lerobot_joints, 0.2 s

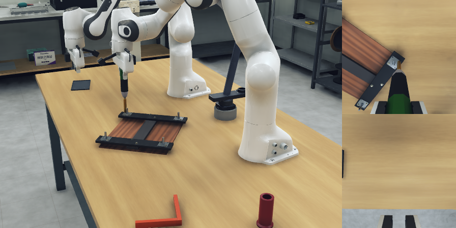R joints -14 7 6 136 -1 37 -7, 559 -431 170, 0 0 -100, 0 100 0, 16. L joints 37 24 22 108 -14 50 65, 412 -164 201, 3 2 -100, 0 -100 -2, 30. Camera 908 1616 789, -34 -86 -39, -93 38 -1
{"right_j1.pos": -14.0, "right_j2.pos": 7.5, "right_j3.pos": 6.0, "right_j4.pos": 136.0, "right_j5.pos": -1.2, "right_j6.pos": 36.8, "right_j7.pos": -7.1, "right_grip.pos": 20, "left_j1.pos": 36.6, "left_j2.pos": 24.1, "left_j3.pos": 21.7, "left_j4.pos": 107.8, "left_j5.pos": -14.0, "left_j6.pos": 50.2, "left_j7.pos": 65.4, "left_grip.pos": 37}

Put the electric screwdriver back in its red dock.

{"right_j1.pos": -14.0, "right_j2.pos": 7.5, "right_j3.pos": 6.0, "right_j4.pos": 136.0, "right_j5.pos": -1.2, "right_j6.pos": 36.8, "right_j7.pos": -7.1, "right_grip.pos": 20, "left_j1.pos": 36.5, "left_j2.pos": 24.4, "left_j3.pos": 21.6, "left_j4.pos": 108.6, "left_j5.pos": -14.1, "left_j6.pos": 48.8, "left_j7.pos": 65.4, "left_grip.pos": 0}
